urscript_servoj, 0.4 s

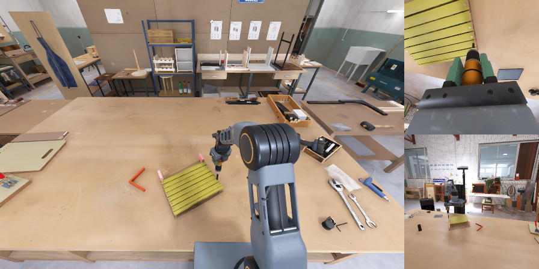R joints -9 32 103 6 37 157, 543 85 1000, 15 8 -99, 46 -89 0, 35. Torso joints 583. Base. Camera 24 167 1620, 76 1 -65, 1 -100 0
servoj([-0.1504, 0.5527, 1.7911, 0.0986, 0.6410, 2.7372])
rq_move(161)
set_torso([0.583])
set_base([0.000, 0.000, 0.0000])

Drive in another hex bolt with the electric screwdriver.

servoj([-0.1508, 0.5570, 1.7955, 0.1002, 0.6336, 2.7360])
rq_move(189)
